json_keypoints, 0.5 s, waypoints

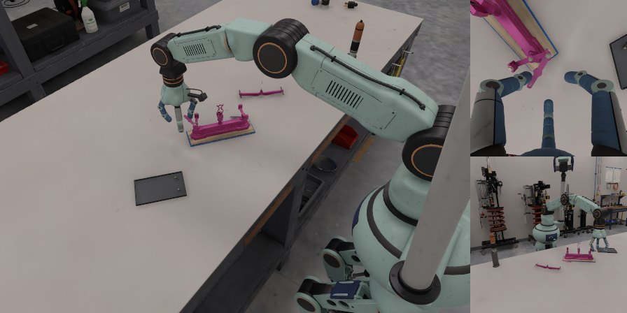R 661 68 86, 0 0 -100, 20 98 0, 60, tips 0 -39 146, 33 19 146, -33 19 146. Base. Camera -14 649 836, 42 -54 -73, -79 -61 -1
{"arm": {"points": [661.0, 68.2, 206.4, 653.0, 29.3, 86.4, 668.9, 107.5, 86.5], "thumb": [0.0, -38.5, 146.5], "index": [32.7, 18.6, 146.3], "middle": [-32.5, 18.6, 146.4]}, "base": [0.0, 0.0, 0.000]}

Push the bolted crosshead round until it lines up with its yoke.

{"arm": {"points": [661.2, 69.0, 206.6, 653.5, 31.4, 86.5, 669.0, 107.1, 86.7], "thumb": [0.0, -33.8, 145.5], "index": [33.0, 18.9, 146.3], "middle": [-32.8, 18.9, 146.5]}, "base": [0.0, -0.2, 0.000]}
